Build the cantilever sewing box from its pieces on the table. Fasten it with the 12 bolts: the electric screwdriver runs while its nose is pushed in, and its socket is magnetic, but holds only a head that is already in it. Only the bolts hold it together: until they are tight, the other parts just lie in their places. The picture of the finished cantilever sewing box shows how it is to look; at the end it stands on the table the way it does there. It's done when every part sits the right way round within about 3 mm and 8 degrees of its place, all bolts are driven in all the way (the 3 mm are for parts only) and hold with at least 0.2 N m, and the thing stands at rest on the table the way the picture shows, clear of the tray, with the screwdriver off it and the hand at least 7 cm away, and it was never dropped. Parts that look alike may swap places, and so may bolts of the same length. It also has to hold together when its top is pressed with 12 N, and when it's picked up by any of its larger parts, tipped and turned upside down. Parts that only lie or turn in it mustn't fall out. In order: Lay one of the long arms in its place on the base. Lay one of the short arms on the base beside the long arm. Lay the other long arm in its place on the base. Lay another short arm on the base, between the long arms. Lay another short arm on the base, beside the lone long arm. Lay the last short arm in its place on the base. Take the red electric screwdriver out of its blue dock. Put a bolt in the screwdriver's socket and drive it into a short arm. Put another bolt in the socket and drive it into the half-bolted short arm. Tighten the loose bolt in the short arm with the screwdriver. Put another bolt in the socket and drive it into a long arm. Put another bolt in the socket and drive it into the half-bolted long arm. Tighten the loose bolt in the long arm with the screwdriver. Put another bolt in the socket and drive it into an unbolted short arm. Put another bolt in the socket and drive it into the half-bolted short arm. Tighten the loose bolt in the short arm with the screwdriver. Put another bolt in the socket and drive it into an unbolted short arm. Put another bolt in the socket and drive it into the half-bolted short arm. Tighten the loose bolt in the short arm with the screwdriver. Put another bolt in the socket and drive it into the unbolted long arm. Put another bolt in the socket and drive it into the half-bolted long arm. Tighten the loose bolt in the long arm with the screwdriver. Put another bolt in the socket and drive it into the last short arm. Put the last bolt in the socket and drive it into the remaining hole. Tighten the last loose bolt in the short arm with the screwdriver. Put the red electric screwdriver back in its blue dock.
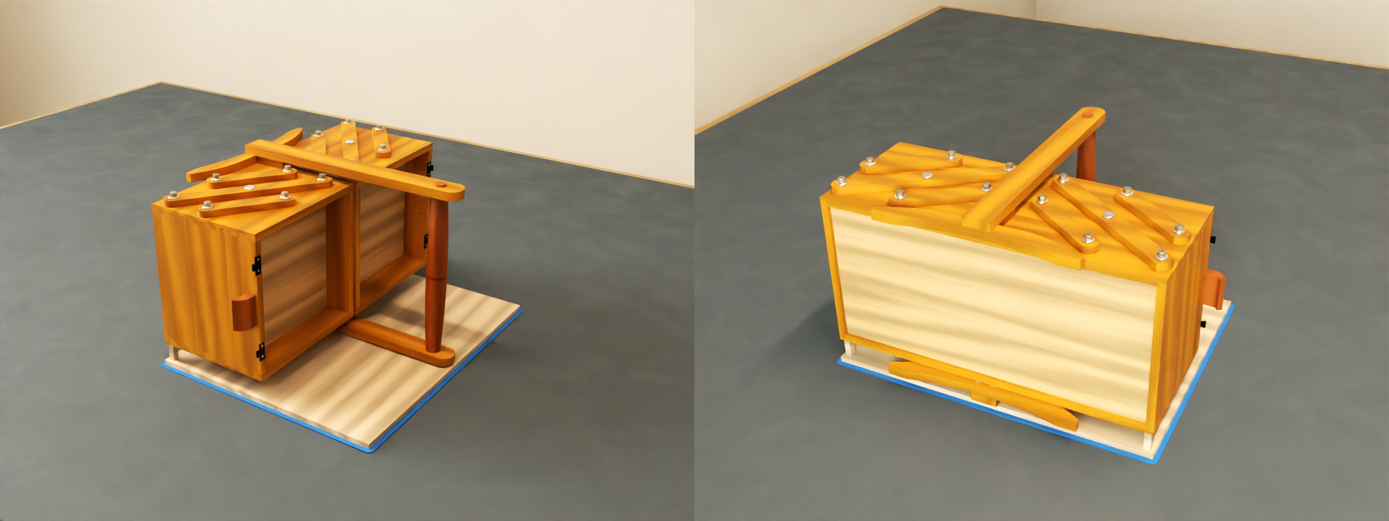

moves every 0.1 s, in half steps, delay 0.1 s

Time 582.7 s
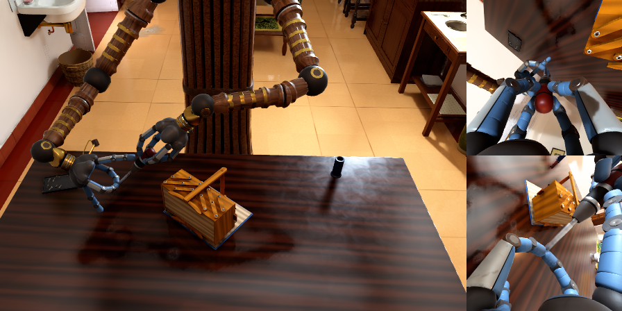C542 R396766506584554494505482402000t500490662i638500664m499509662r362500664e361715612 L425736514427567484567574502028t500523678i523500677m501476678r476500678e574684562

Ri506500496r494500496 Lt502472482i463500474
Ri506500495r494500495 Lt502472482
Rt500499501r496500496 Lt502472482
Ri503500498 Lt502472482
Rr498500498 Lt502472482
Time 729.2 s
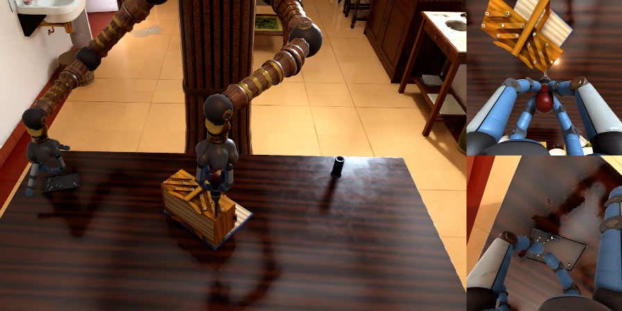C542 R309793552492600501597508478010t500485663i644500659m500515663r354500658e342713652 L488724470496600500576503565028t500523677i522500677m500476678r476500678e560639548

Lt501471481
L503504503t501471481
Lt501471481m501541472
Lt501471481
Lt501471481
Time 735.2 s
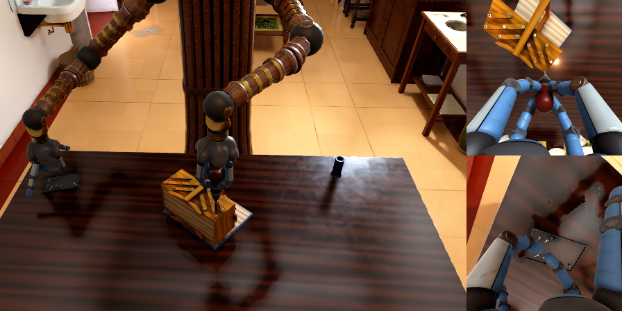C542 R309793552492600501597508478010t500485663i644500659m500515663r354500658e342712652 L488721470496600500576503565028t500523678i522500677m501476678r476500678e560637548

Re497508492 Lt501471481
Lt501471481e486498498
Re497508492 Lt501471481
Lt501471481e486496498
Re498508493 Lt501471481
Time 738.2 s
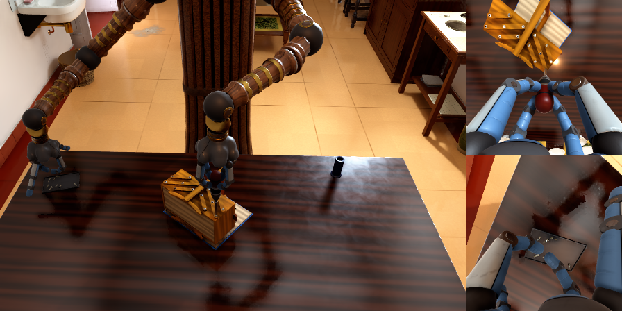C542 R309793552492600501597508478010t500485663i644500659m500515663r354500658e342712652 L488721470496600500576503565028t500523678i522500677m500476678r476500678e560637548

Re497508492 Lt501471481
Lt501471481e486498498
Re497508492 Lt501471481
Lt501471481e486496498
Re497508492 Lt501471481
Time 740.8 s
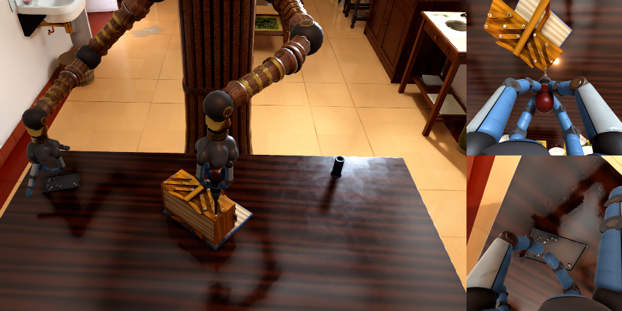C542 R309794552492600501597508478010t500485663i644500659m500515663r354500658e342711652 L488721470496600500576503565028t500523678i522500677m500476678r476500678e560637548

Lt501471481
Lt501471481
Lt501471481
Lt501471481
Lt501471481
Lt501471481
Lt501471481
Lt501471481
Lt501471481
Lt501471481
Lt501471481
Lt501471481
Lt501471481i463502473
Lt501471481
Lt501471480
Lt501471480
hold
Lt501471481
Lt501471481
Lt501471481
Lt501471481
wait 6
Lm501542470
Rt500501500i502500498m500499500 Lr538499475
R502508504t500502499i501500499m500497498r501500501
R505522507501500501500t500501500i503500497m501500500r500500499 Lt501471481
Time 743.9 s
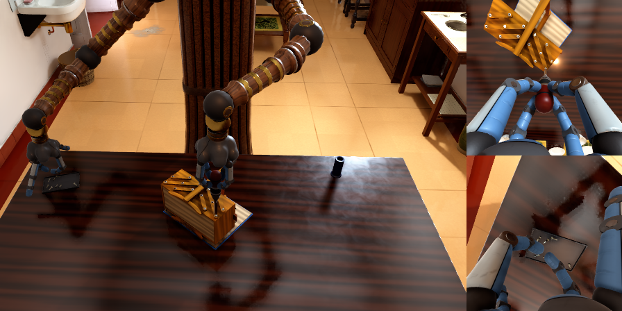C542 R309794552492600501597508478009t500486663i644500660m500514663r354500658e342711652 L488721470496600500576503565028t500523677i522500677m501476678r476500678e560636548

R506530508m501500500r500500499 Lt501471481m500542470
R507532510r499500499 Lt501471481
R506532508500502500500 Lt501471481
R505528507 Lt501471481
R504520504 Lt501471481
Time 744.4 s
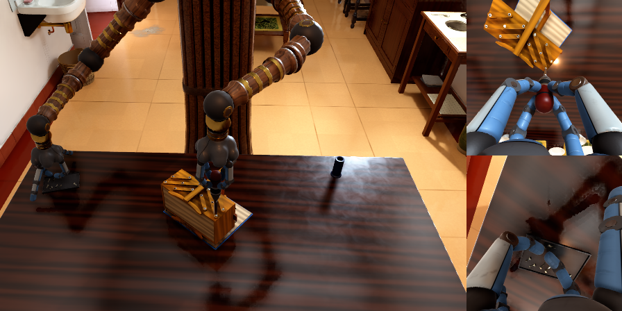C542 R310803554492600502597508478008t500486663i643500660m500514662r353500657e345713652 L488721470496600500576503565028t500523677i522500677m501476678r476500678e560636548

R503514503
R501506501
hold
Rm499501502
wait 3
Rm499502502
hold
hold
Rt500502500i503500497m499500502
Rt500505500m500496501
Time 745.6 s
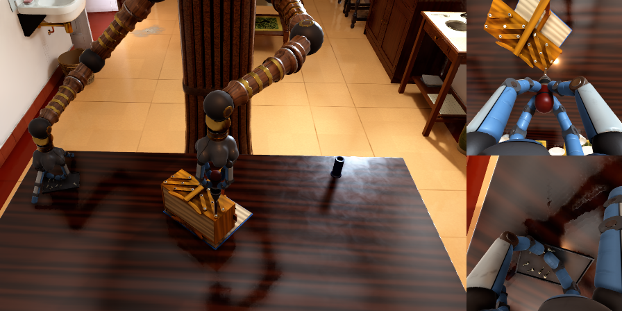C542 R311806554492600502597508478007t500486663i643500660m500513662r354500657e346714651 L488721470496600500576503565028t500523677i522500677m501476678r476500678e560637548

Rt500505500
Rt500505500i503500497m500496501
Rt500501499i502500498m500499499r502500502
Rt500501498i499500500m500498498r507500506
Ri498500501r507500506 Lr538500475
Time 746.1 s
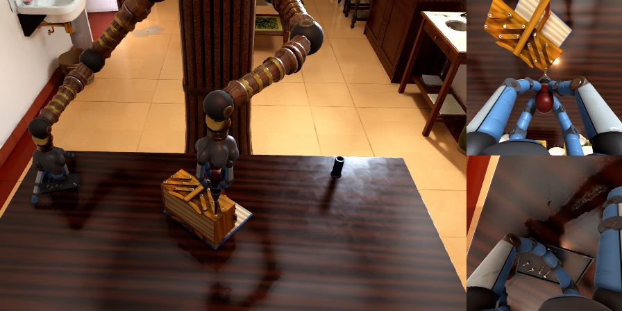C542 R311805554492600502597508478000t500491664i642500661m500510663r354500657e346714651 L488721470496600500576503565028t500523677i522500677m501476678r476500678e560636548

Ri499500501r508500506
Ri501500499r507500505
Rr506500505
Ri501500499r505500503
Ri497500502
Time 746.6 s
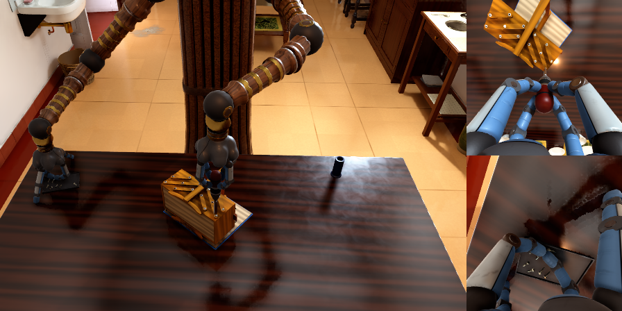C542 R310806554492600502597508478000t500491662i638500665m500509661r364500665e346714651 L488721470496600500576503565028t500523677i522500677m500476678r476500678e560636548

Ri496500503r503500502 Lm499542470
Ri496500503r503500502
Ri497500502
Lm500542470
hold
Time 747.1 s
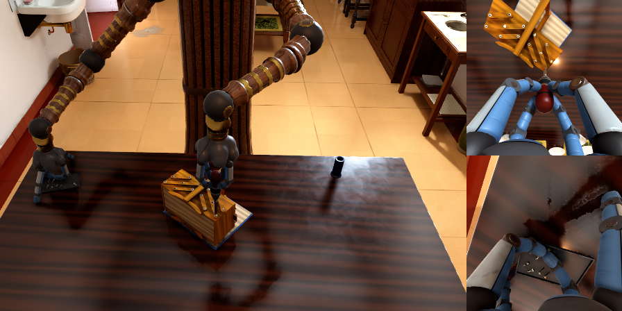C542 R310806554492600502597508478000t500491662i635500666m500509661r365500666e346714651 L488721470496600500576503565028t500523677i522499677m500476678r475500678e560636548

Ri497500502
hold
Ri497500502 Lr538499474
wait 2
R501498501
hold
Rr503500502
Li463502474
hold
R504498501
R511494497499500499500
R518492492498500496500
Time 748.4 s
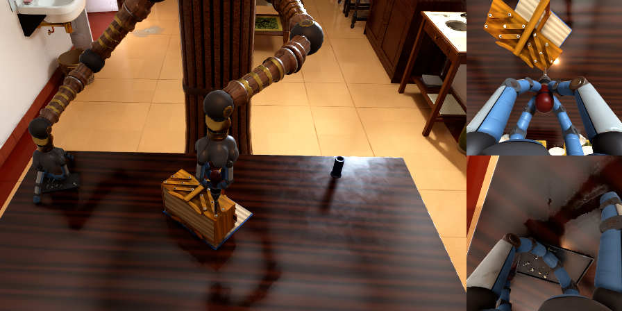C542 R311806554492600502597508478000t500491662i634500667m500509661r366500667e346714651 L488721470496600500576503565028t500523677i522500677m500476678r476500678e560636548

R522494491498500490500
R522496491497500489500
R517500494497500492500
R511502497498500496500
Rt500498500i504500497m500502500r497500498
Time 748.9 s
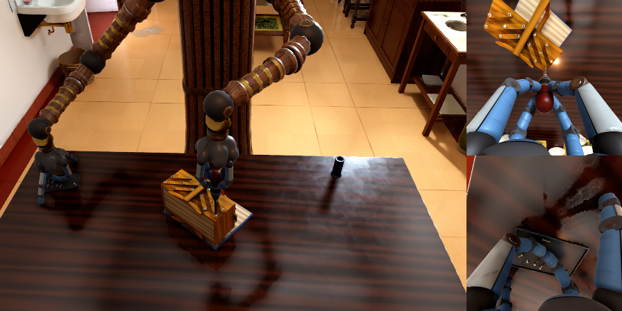C542 R316805551499600500597501478000t500491662i632500668m500509661r368500668e347715650 L488721470496600500576503565028t500523677i522500677m500476678r476500678e560636548

Rt500495501i506501496m500505501r491500494
Rt500493501i508501494m500507502r492501494
Ri510500492r490500492
Ri508500493
Rr495500496
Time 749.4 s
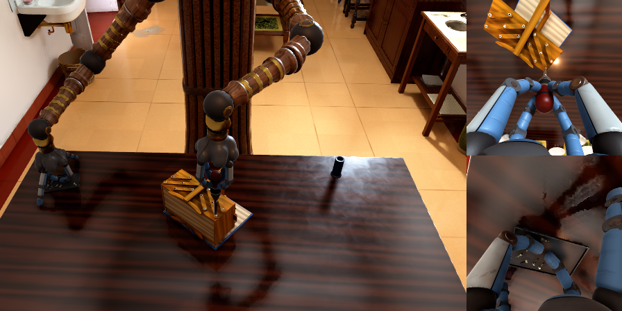C542 R316806551500600500597500478011t500484663i643500660m500515663r357500660e347715649 L488721470496600500576503565028t500523677i522500677m500476678r476500678e560636548

Ri502500498m500501500
R500498500m500501500
R500496494
R501494490
R500496489
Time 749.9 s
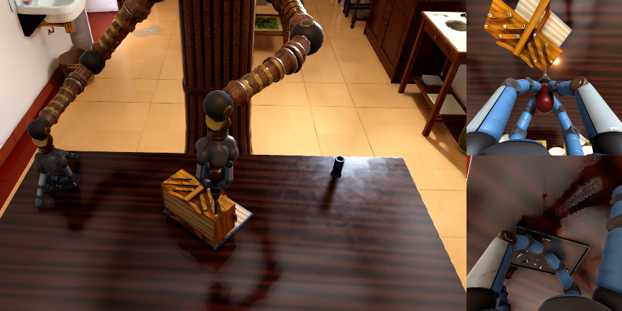C542 R316805550500600500597500478013t500484663i646500657m500516663r354500658e347715649 L488721470496600500576503565028t500523677i522500677m500476678r476500678e560636548

R497498492500500500500
R498498496
hold
hold
hold
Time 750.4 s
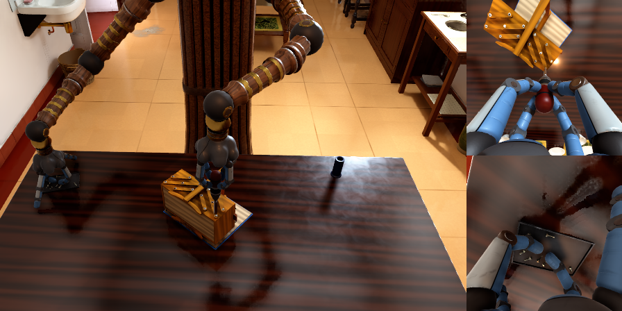C542 R316806548500600500597500478013t500484663i646500657m500516663r354500658e346714646 L488721470496600500576503565028t500523677i522500677m500476678r476500678e560636548

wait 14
Lm501542470
hold
hold
Lm500542470
hold
hold
R501498501
R501502501
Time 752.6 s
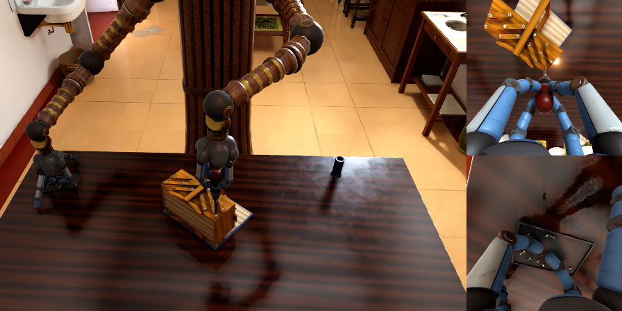C542 R316806548500600500597500478013t500484663i646500657m500516663r354500658e346714646 L488721470496600500576503565028t500523677i522500677m500476678r476500678e560636548

R501504501
R503504503
Lr539499473
hold
Rt500504501m500496501
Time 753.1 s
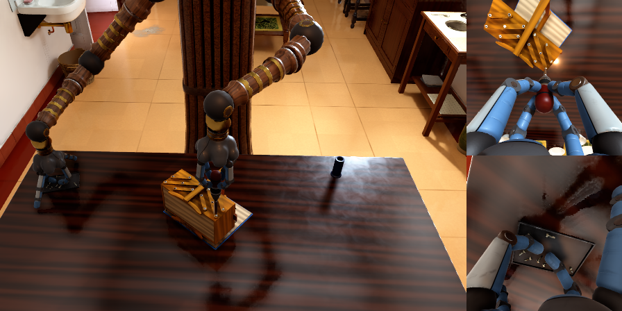C542 R315806548500600500597500478012t500484662i646500657m500516662r354500658e346714646 L488721470496600500576503565028t500523677i522500677m501476678r476499678e560636548

hold
R502502504t500504501m500496501
Rt500504501m500496501
Rt500504501m500496501
R503502503t500504501m500496501
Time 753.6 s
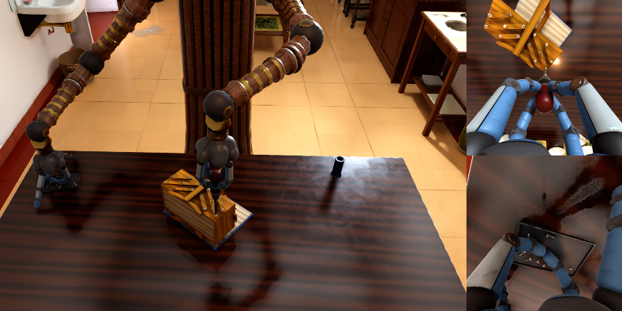C542 R315806548500600500597500478000t500491662i646500657m500509662r354500658e346714646 L488721470496600500576503565028t500523677i522500677m501476678r476499678e560637548

Rt500501500i499500501m500498499r501500501
Rt500502499i494500505m500497498r504500504
Ri493500506r506500505
R503502503i492500506e533528485 Lr539500473
Ri493500506r503500502
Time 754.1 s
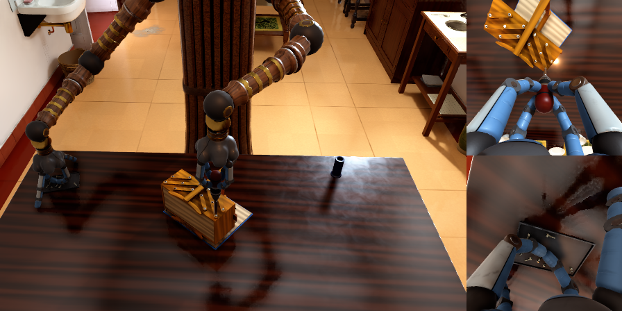C542 R315806548500600500597500478000t500492663i640500662m500508662r360500663e346714646 L488721470496600500576503565028t500523677i522500677m501476678r476499678e560637548

Ri493500505
Rr498500499
Ri497500502m500497498
Ri497500502
hold
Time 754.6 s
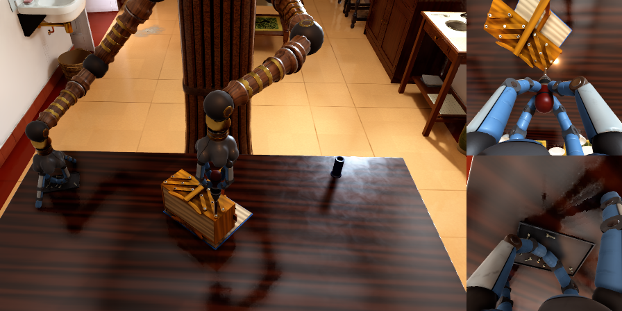C542 R315806548500600500597500477000t500493662i635500666m500508662r362500665e351718645 L488721470496600500576503565028t500523677i522500677m501476678r476500678e560636548

Rr501500500
Rr501500501
Rr503500502
Rr504500503
Rr501500501
Rr502500501
Rr501500501
Lm499542470
Ri497500502r502500501
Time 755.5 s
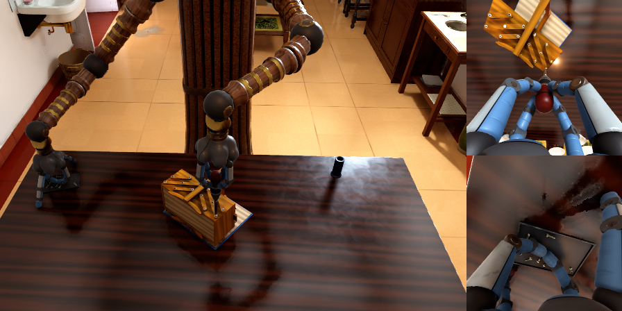C542 R315806548500600500597500477000t500493662i634500667m500508662r363500665e351718645 L488721470496600500576503565028t500523677i522500677m500476678r476500678e560636548

Rr498500499
Rt500500499i499500500m500498499 Li464502474m500542470
Rt500496500i505500496m500503500r495500496
Rt500493500i509500494m500507500r492500493
Rt500493501i510500493m500507501
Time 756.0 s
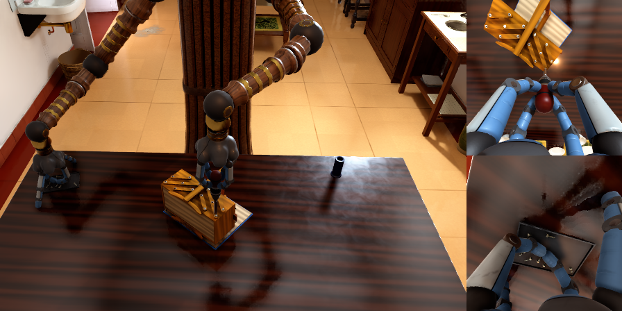C542 R315806548500600500597500477000t500491662i637500665m500509661r360500663e351718645 L488721470496600500576503565028t500523677i522500677m500476678r476500678e560636548

Rt500493502i507500494m500507502r495500496
Rt500494502m500506502
Ri502500498m500505502
Rt500497502i503500497m500504502
R503494503t500499501m500501501
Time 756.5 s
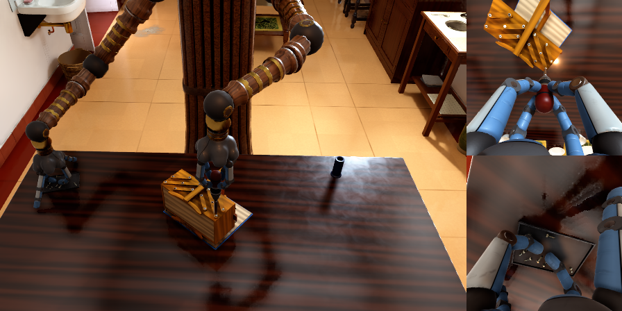C542 R315806548500600500597500477013t500483662i642500661m500516662r354500657e351718645 L488721470496600500576503565028t500523677i522500677m500476678r476500678e560636548

R503486503t500504498i501500499m500494496r503500503
R500472500t500508494i498500502m500487491r507500506
R497460497t500509494i494500505m500487491r509500507
R497458497t500497503i505500496m500505504r497500497
R497464497i505500496m500509507
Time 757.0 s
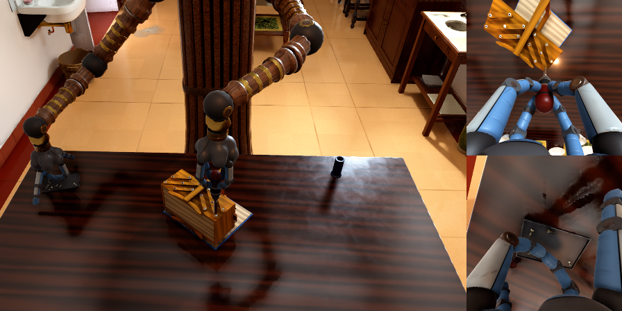C542 R315800547500600500597500478000t500490658i638500665m500506655r361500664e349717646 L488721470496600500576503565028t500523677i522500677m500476678r476500678e560636548

R496470499
R499476499i505500496
R500484500
hold
Ri502500498 Li464502475
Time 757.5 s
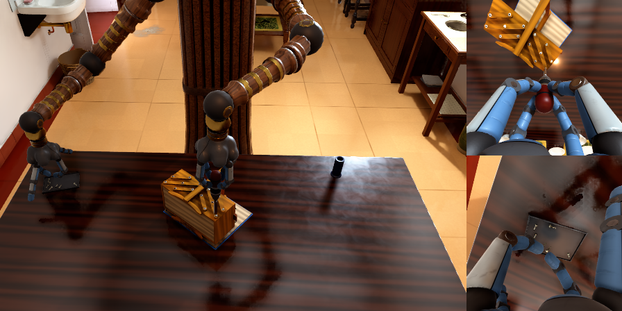C542 R314794546500600500597500478011t500484663i644500659m500515662r354500657e348715646 L488721470496600500576503565028t500523677i522500677m500476678r476500678e560636548

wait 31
Lt499472481r539499472
Lt499472481
Lt499471481
hold
hold
Lt499472482
Lt499472482
hold
Lm499542470
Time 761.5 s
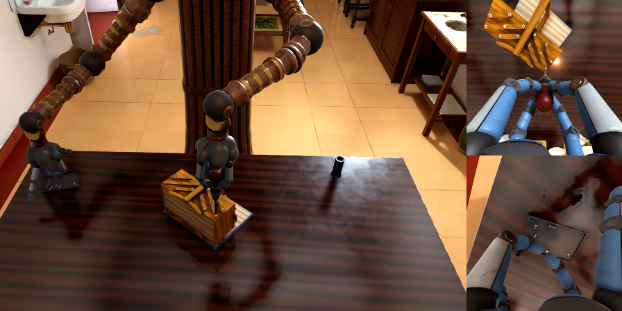C542 R314794546500600500597500478012t500484663i644500659m500515662r354500657e348715645 L488721470496600500576503565028t500523677i522500677m501476678r476500678e560636548

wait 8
R499496501500498500500i502500498 L504492504
R492496500500490503500t500504498i500500499m500495497r503500502 L509478511
R487496499500480506500t500508494i497500502m500489492r507500506 L521468522r539500473
R484494499499474507500t500511491i494500505m500483487r508500506 L538472541500502500500
R483494501500474508500t500508495i494500505m500488492r508500506 L553480557
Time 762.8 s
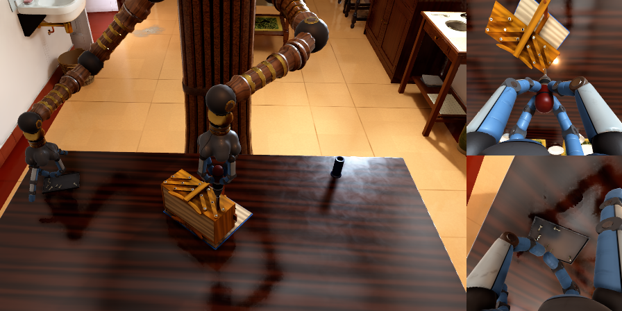C542 R311794546498600500599502488000t500490659i638500664m500508657r358500661e346714645 L491717473496600500576503565028t500523678i522500677m500476678r476500678e564634548

R484494499500476508500t500495505i505500496m500507507r494500495 L564482570500504500500t499471481r539500472e583482522
R487494499499478507500r493500495e487486493 L568482577t499471481
R489496500499484504500r493500494 L571482579503504500500t499472482
R489494500500490503500i505500496r497500498 L572480578503504500500t499472482
R499502501i505500496 L574486579501504499500t499472482
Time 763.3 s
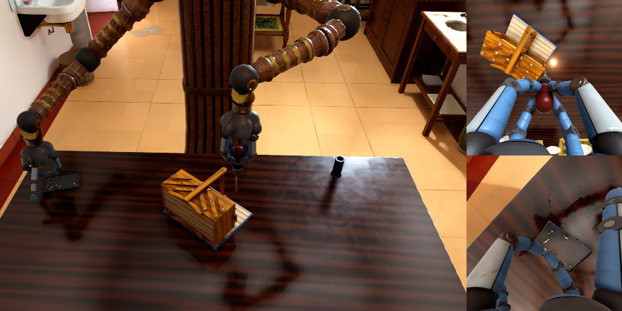C542 R307793545492600499599508508007t500486662i641500662m500513663r355500658e343710645 L508713492497600499578503563028t500523677i522500677m500476678r476500678e590627556

Ri505500496 L574482576501506499500t499471481
L572482578t499471481e573484545
L571482579504504498500t499472482
L572482581503506500500t499472482
L571484579501506499500t499472482e567484560
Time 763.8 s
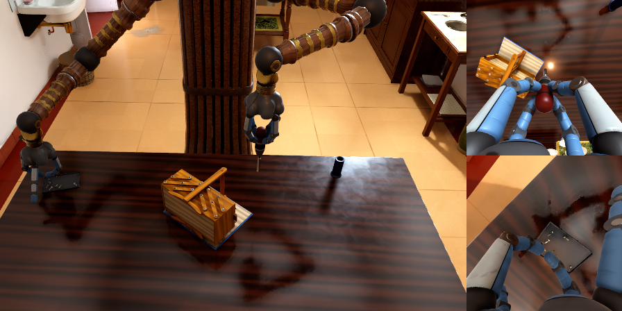C542 R306793545492600500599508509007t500486663i646500658m500513663r354500657e343709645 L527709514498600499581502559028t500523677i522500677m500476678r476500678e613623570

L572484578501504499500t499471481i464501475
L571484579504504498500t499471481e561482567
L574482579504504498500t499472481
L572484578501506499500t499472482
L571484577t499472482e554484577
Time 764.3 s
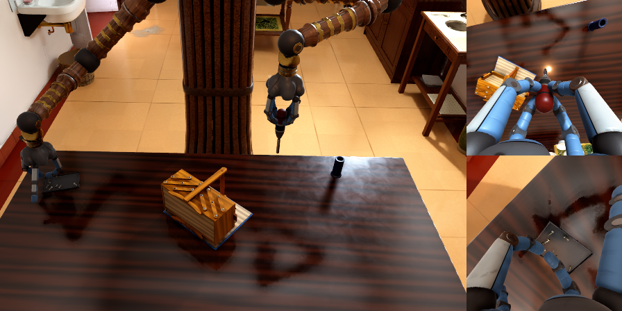C542 R306793545492600499599508509007t500486663i646500657m500513663r354500657e343711645 L547706535499600499583501555028t500523677i522500677m500476678r476500678e632618590

L567488572501504499500t499472481
L558488564t499472481
L547490555t499472481
L538488544501502499500t499472482e522488550
L531490534t499472482
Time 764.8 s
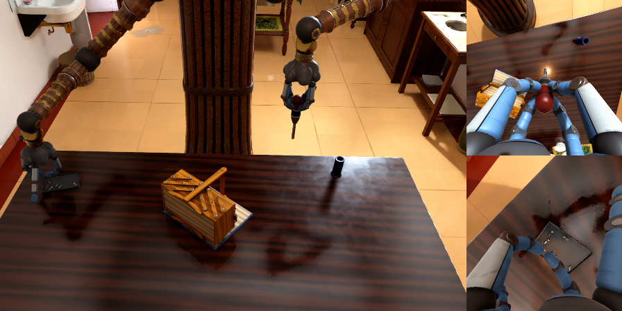C542 R307793545492600499599508509007t500486663i646500657m500513663r354500657e343710645 L562703553499600499585501553028t500523677i522500677m500476678r476500678e645615612

L524492527t499472482
L516494521t499472481
L509496511t499472481
Lt499472482
Lt499472482
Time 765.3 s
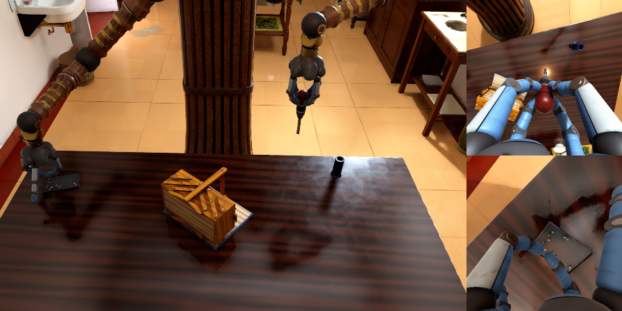C542 R307793545492600499599508509007t500486663i646500657m500513663r354500657e343710645 L567702558500600499585500552028t500523677i522500677m500476678r476500678e648614620

Lt499472482
Lt499472481
Lt499472481
Lt499472482
Lt499472482
Lt499472482
Lt499472481
Lt499472481
Lt499472481
Lt499472482
Lt499472482
Lt499472482
Lt499472481
Lt499472481
Lt499472481
Lt499472482
Lt499472482
Lt499472482
Lt499472481
Lt499472481
Lt499472482
Lt499472482
Lt499472482
Lt499472481
Lt499472481
Lt499472481
Lt499472482
Lt499472482
Lt499472482
Lt499472481
Lt499472481
Lt499472481
Lt499472482
Lt499472482
Lt499472482
Lt499472481
Lt499472481
Lt499472482
Lt499472482
Lt499472482
Lt499472482
Lt499472482
Lt499472482
Lt499472482
Lt499472482
Lt499472482
Lt499472482
Lt499472482
Lt499472482
Lt499472482
Lt499472482
R502510504 Lt499472482
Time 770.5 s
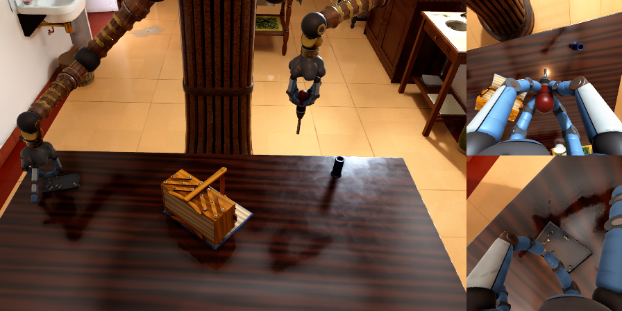C542 R307793545492600499599508509007t500486663i646500657m500513663r354500657e343710645 L566702557500600500585500552028t500523677i522500677m500476678r476500678e648614620

R503524508499498501500 Lt499472482
R503532511499496501500 Lt499472482
R503534511500496500500 Lt499472482
R502532510 Lt499472482
R500528506 Lt499472482
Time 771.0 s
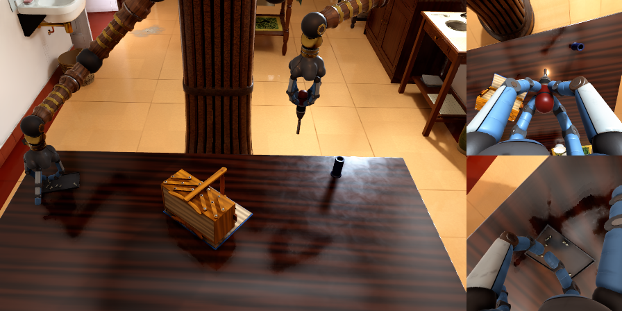C542 R307800547492600499599508511007t500486663i646500657m500513663r354500657e345712645 L566702558500600500585500552028t500523677i522500677m500476678r476500678e648614620

R502520504499500501500 Lt499472482
R503512503 Lt499472482
Lt499472482
Lt499472482
Lt499472482
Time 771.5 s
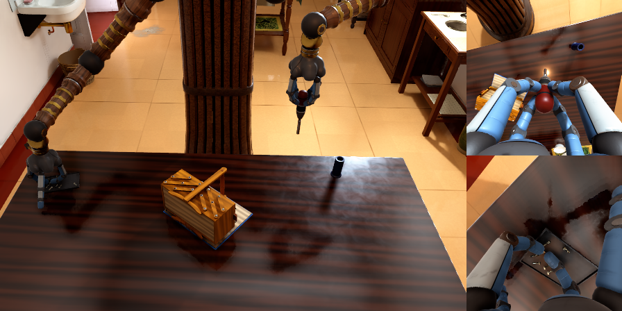C542 R307805547491600499599509511007t500486663i646500657m500513663r354500657e346714645 L567702557500600500585500552028t500523677i522500677m500476678r476500678e648614620

Lt499472482
Lt499472482r540499472
Lt499472482
Lt499472482
Lt499472482
R499500501 Lt499472482
Lt499472482
R501500501 Lt499472482
Rm500501500 Lt499472482
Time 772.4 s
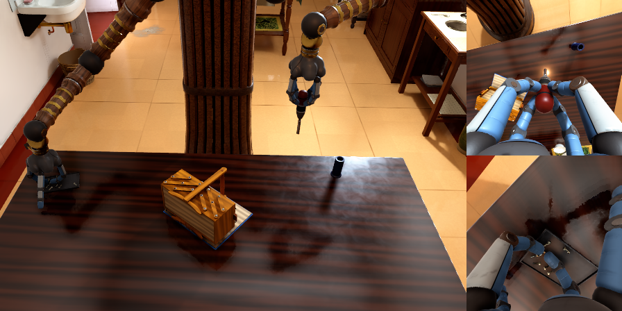C542 R307806547491600499599509511007t500486663i646500657m500513662r354500657e346714645 L567702557500600500585500552028t500523677i522500677m500476678r476500678e648614620

Lt499472482
Rt500504500m500496501 Lt499472482
Rt500505500 Lt499472482
Rt500505500m500496501 Lt499472482i465501476
Rt500500499m500500499 Lt499472482
Rt500501498i496500503m500497497r503500503 Lt499472482
Ri494500505r505500505 Lt499472482r540500472
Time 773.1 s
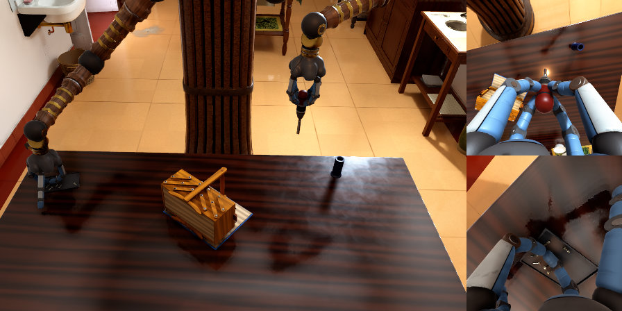C542 R307805547491600499599509511000t500490663i646500657m500510663r354500657e346714645 L567702558500600500585500552028t500523677i522500677m501476678r476500678e648614620

Ri492500506r506500505 Lt499472482
Ri493500506m500497499r505500504 Lt499472482
Ri493500505 Lt499472482
Ri494500504r499500499 Lt499472482
Lt499472482
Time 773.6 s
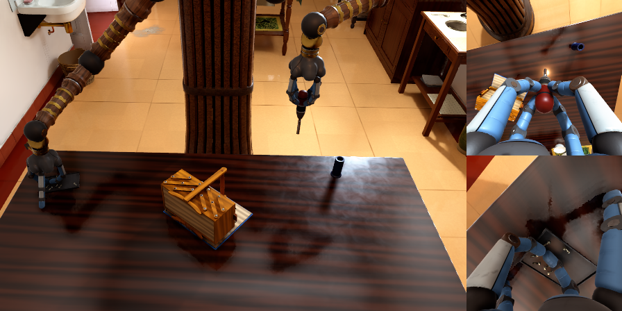C542 R307806547491600499599509511000t500490662i636500665m500509662r364500666e346714645 L567702557500600500585500552028t500523677i522500677m501476678r476500678e648614620

Lt499472482
Rr497500498 Lt499472482
Re533530487 Lt499472482
Lt499472482
Rt500502499i499500501 Lt499472482
